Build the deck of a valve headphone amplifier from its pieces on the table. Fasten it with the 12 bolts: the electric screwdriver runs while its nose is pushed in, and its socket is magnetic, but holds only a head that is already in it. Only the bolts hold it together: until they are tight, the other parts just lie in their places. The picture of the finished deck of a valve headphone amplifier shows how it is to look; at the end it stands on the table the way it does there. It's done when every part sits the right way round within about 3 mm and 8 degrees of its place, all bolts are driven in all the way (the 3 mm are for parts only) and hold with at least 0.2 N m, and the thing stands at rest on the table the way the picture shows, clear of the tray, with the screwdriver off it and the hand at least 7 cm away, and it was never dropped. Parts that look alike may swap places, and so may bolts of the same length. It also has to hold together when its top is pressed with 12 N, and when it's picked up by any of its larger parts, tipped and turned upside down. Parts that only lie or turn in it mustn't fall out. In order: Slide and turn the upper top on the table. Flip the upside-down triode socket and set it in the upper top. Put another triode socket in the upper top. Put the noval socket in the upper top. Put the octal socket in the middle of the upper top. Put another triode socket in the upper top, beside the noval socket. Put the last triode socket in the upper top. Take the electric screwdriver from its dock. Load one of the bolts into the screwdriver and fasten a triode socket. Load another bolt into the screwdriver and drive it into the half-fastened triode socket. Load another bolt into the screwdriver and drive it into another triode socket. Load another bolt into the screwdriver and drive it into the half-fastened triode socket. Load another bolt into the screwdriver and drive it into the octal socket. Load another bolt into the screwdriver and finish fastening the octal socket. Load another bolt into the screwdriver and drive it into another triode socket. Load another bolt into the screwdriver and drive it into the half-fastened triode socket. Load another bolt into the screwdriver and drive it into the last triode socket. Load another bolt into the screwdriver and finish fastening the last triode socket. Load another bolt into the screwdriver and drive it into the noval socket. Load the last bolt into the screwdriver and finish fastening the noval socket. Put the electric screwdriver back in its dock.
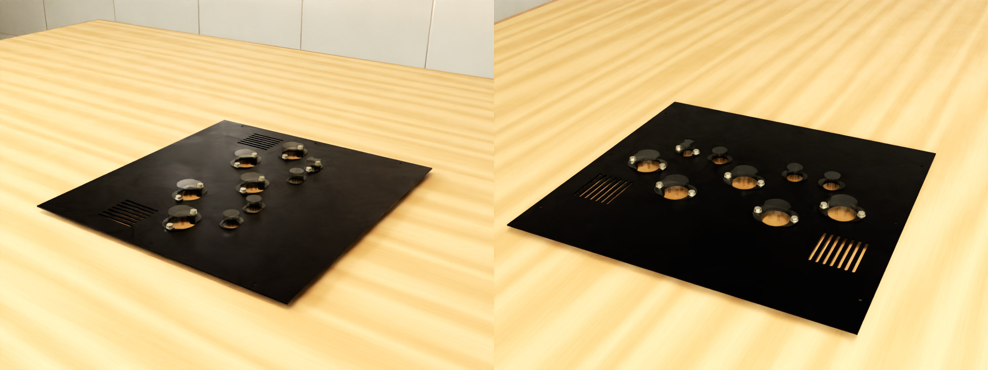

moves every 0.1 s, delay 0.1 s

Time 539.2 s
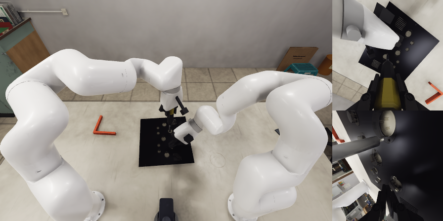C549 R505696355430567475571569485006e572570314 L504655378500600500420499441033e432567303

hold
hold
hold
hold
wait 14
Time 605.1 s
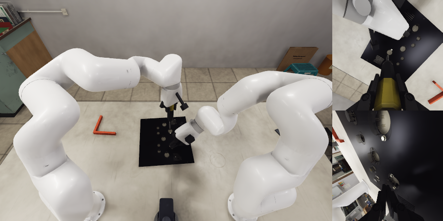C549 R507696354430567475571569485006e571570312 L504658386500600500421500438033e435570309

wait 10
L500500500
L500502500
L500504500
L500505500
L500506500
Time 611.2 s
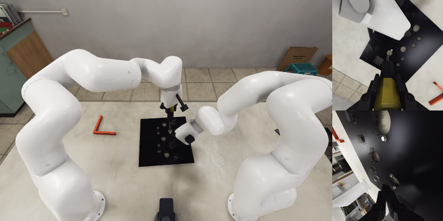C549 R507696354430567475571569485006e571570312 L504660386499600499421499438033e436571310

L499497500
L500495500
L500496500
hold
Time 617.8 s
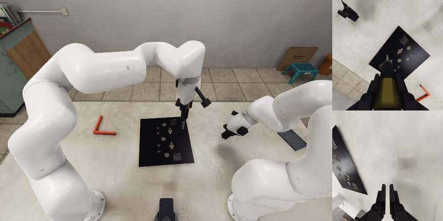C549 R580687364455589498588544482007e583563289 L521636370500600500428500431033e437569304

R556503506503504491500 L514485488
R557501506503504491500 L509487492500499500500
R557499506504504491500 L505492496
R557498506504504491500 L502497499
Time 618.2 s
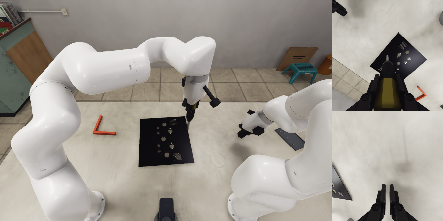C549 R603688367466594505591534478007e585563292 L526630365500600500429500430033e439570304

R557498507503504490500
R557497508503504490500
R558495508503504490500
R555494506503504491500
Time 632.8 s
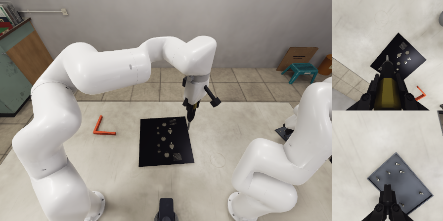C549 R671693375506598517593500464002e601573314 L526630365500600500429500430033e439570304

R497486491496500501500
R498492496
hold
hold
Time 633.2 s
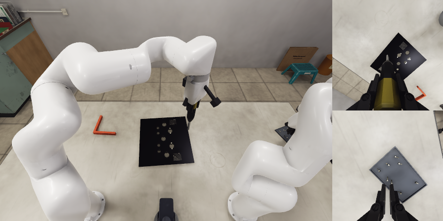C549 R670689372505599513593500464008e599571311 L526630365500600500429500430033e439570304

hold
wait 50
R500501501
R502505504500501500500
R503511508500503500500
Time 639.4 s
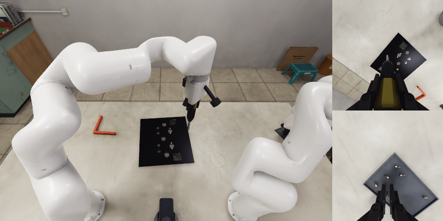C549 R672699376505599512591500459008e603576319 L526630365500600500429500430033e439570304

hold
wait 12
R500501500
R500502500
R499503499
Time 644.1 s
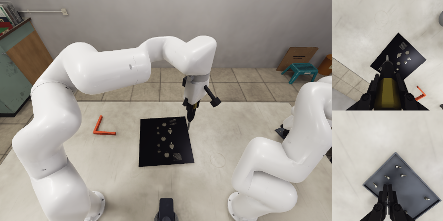C549 R672699376505599512591500459002e603576319 L526630365500600500429500430033e439570304

R498460501498504507500
R482459501496506511500
R462468500494507513500 L500499500
R448481500493507515500
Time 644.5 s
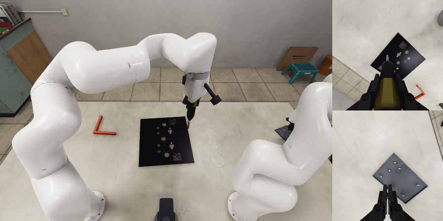C549 R670684377499599510589506454002e599572313 L526628365500600500429500430033e439570304

R445488499493508515500
R443494499492509515500
R439495502492508514500
R440495502492508514500
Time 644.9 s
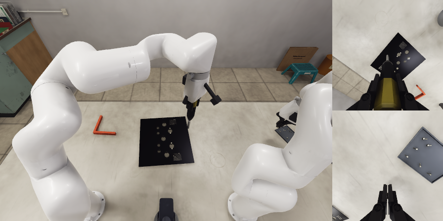C549 R648678376480598502581518444002e595568308 L526628365500600500429500430033e439570304

R440495503492507514500
R441495503491507514500
R440497501490507514500
R441497500490508514500
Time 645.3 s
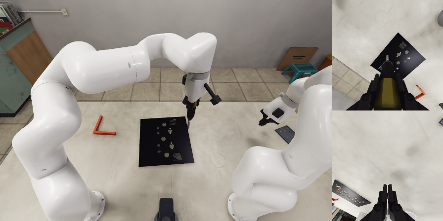C549 R624676377462592494570524433002e592567306 L526628365500600500429500430033e439570304

R438497499489507514500
R441498499489507513500
R441500500489507513500
R443501501489506512500
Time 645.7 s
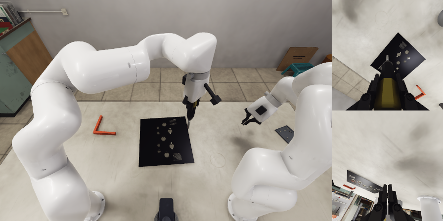C549 R600675377445582486558525422002e589567307 L526628365500600500429500430033e439570304

R441500502489506512500
R441501501488506512500
R444503500487506512500
R446504502487505512500
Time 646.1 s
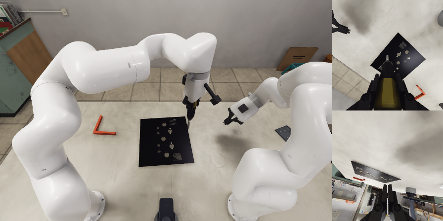C549 R576675377431569479547520414002e587569311 L526628365500600500429500430033e439570304

R446503503488504512500
R445502503487505511500
R445502501487505511500
R444501499488503510500
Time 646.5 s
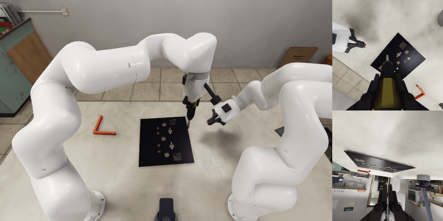C549 R554676378420553472539511408002e586572318 L526628365500600500429500430033e439570304

R448501496488503510500
R457499495492502507500
R469500492
R484498495
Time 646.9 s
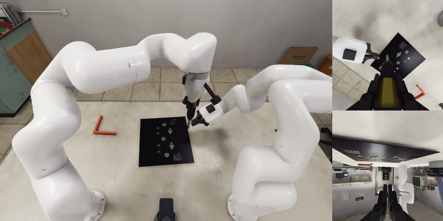C549 R533676377413537468535500406002e583576324 L526628365500600500429500430033e439570304

R493499496500501500500
hold
R500500500
hold
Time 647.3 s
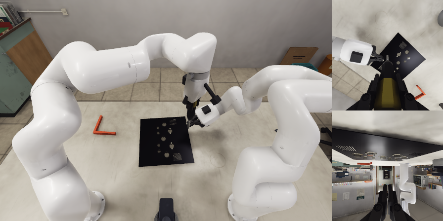C549 R528676375412536469534500406002e582575323 L526628365500600500429500430033e439570304

hold
hold
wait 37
R501500494 L500498500500498500500
R501500486 L499498500500496500500
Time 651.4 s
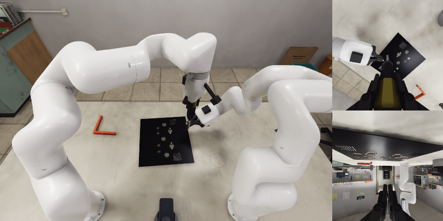C549 R528676375412536469534500406002e582575323 L526628365500600500429500429033e439570304

R502500480 L499498500500496500500
R501500480
R501499484
R501498490
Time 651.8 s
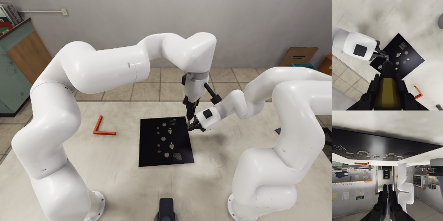C549 R529676368412536469533500406002e582572319 L526628365500600499432500427033e439570304

R501498496
hold
R500500499
hold
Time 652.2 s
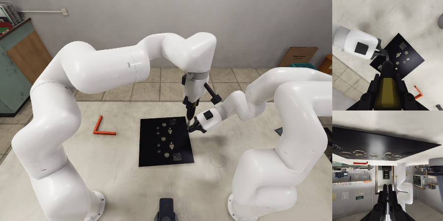C549 R529675366412536469534500406002e582571317 L526628365500600500432500427033e439570304

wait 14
R500499501
R500498501
hold
R500499501
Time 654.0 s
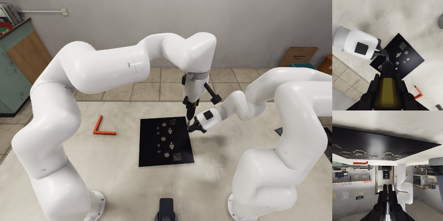C549 R529675366412536469534500406002e582571317 L526628365500600500432500427033e439570304

hold
hold
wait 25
R500499500
R500496500
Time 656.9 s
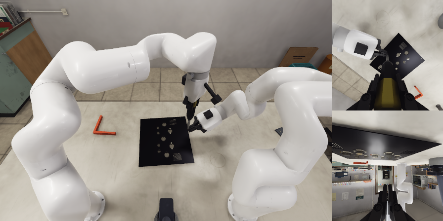C549 R529675366412536469534500406002e582571317 L526628365500600500432500427033e439570304

R500496500
R500498500
hold
hold
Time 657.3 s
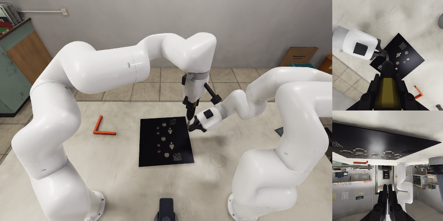C549 R529674366412536469534500406002e582571316 L526628365500600500432500427033e439570304

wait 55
R500500500500500500514
hold
hold
R503501501
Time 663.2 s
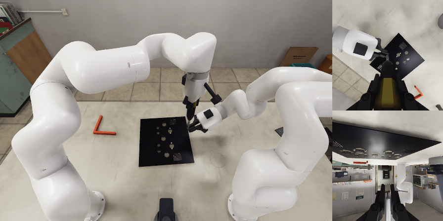C549 R529674366412536469534500406015e582571316 L526628365500600500432500427033e439570304

R507503502500500500489
R508505507499500498500 L497501500
R503505511497500494500 L492505500
R489506516495499488500 L484510500
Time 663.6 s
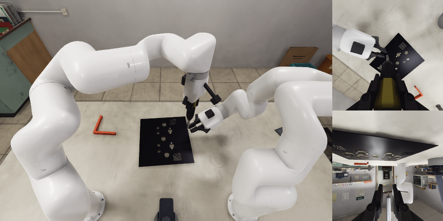C549 R531675368413538468534498406016e582571317 L525628365500600500432500427033e439570304

R473509520492499482500 L475515499
R459513524490499478500 L469520499
R454517529489500475500 L466524500
R455517530490501474500 L466524501
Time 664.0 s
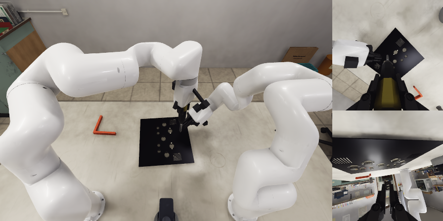C549 R520679377425554462532478408007e577574321 L515635365500600500432500427033e433567299

R454516528491502473500 L465522501
R455515525492503474500 L466519500
R455516524493503474500 L467518498
R464517519495503479500 L473518497
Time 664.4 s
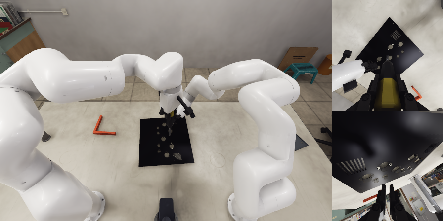C549 R502686388448572455517457411007e566582330 L501645365500600500432500427033e426564293

R476517511497502486500 L482515498
R490515507499502492500 L490513499
R495511502 L496510499
R498506500 L500508499
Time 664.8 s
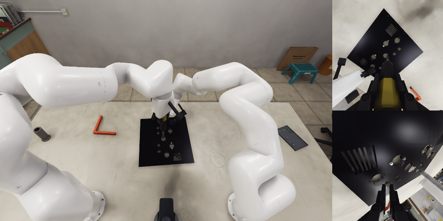C549 R493693393461579453506451413007e556592337 L494651365500600500432500427033e423563290

R501505500 L500506499501500500500
R501505499 L499506499
R501505499 L500503499
R501506499 L501501500
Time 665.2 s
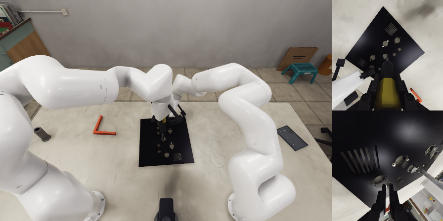C549 R493694393460579453506452413007e555593337 L494654364500600500432500427033e423563290

R501508498
R501509498
R501511497 L500499500
hold
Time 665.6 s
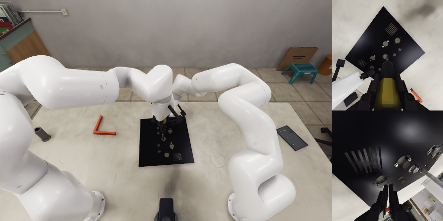C549 R493695394460579454506452412006e555593337 L494655364500600500432500427033e423563290

hold
R501509494
hold
hold
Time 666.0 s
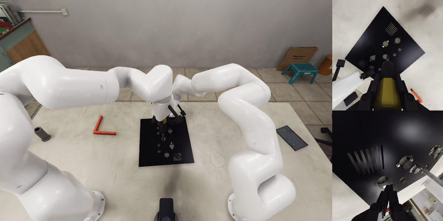C549 R493695394460579454506453412006e555594338 L494655364500600500432500427033e423563290

hold
hold
hold
hold
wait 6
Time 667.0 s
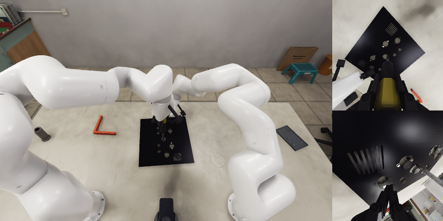C549 R493695394460579454506453412006e555594338 L494655364500600500432500426033e423563290

hold
hold
hold
hold
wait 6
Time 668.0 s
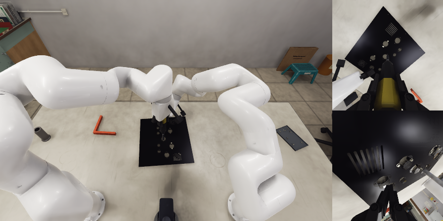C549 R493695394460579454506453412006e555594338 L494655364500600500432500426033e423563290

hold
hold
hold
hold
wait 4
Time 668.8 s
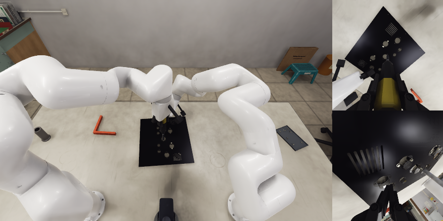C549 R493695394460579454506453412006e555594338 L494655364500600500432500426033e423563290

hold
hold
hold
hold
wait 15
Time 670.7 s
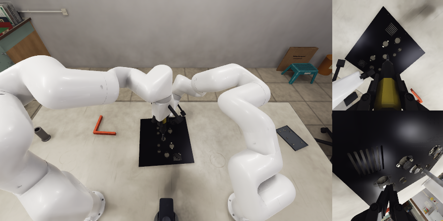C549 R493695394460579454506453412006e555594338 L494655364500600500432500426033e423563290

L501500500
L501503500
L501503499
hold
hold
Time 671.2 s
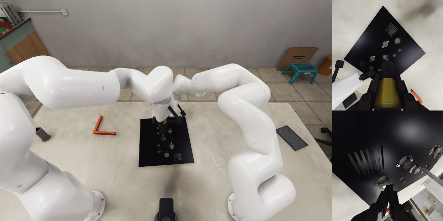C549 R493695394460579454506453412006e555594338 L494656364500600500432500426033e423564290

hold
L500499501
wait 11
L500500500
L500501500
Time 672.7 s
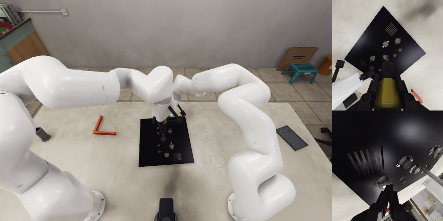C549 R493695394460579454506453412006e555594338 L494656364500600500432500426033e423564290

hold
L500500500
hold
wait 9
L500500500
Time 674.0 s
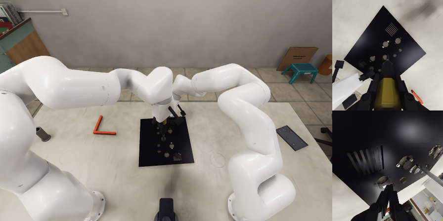C549 R493695394460579454506453412006e555594338 L494657364500600500432500426033e423564291

L500501500
L500503500
hold
hold
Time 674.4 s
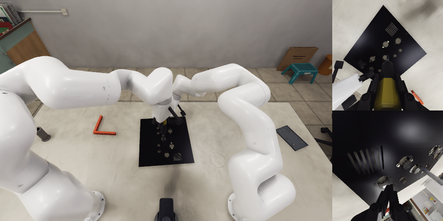C549 R493695394460579454506453412006e555594338 L494658364500600500432500427033e424564291

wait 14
L500501500
L500503500
L500504500
L500505500
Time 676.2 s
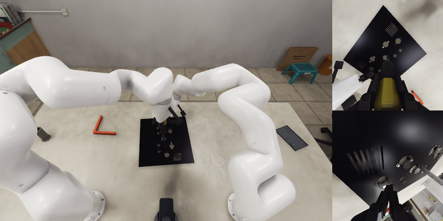C549 R493695394460579454506453412006e555594338 L494658364500600500432500426033e424564291

hold
L500504499
L500505499
hold
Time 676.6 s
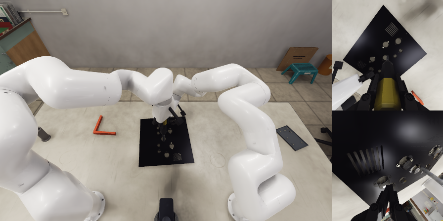C549 R493695394460579454506453412006e555594338 L495658364500600500432500426033e424564291

hold
L499505500
hold
hold
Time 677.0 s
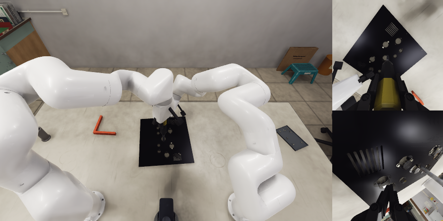C549 R493695394460579454506453412006e555594338 L495659364500600500432500427033e424564291

L500505499
L500506499
hold
hold
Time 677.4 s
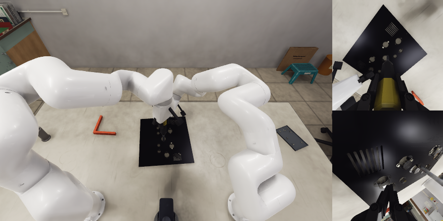C549 R493695394460579454506453412006e555594338 L495659364500600500432500426033e424564292

hold
hold
hold
L499506500
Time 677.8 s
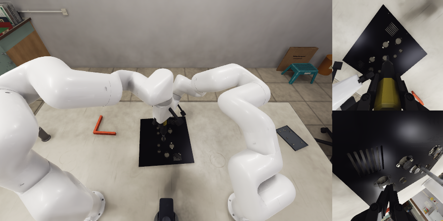C549 R493695394460579454506453412006e555594338 L495659364500600500432500426033e424564292

hold
hold
hold
hold
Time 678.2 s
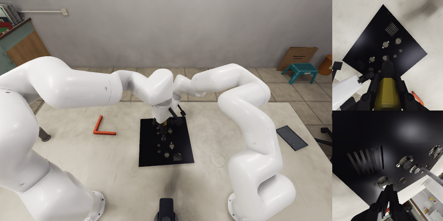C549 R493695394460579454506453412006e555594338 L495659364500600500432500426033e424564292

hold
hold
L500506499
hold
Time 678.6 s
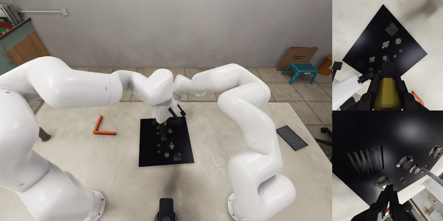C549 R493695394460579454506453412006e555594338 L495659364500600500432500426033e424564292

hold
hold
hold
hold
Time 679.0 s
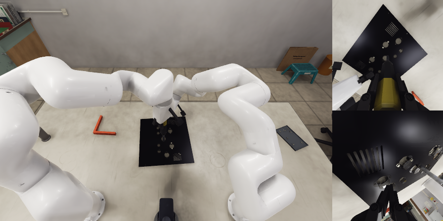C549 R493695394460579454506453412006e555594338 L495659364500600500432500426033e424564292

L499506499
hold
hold
hold
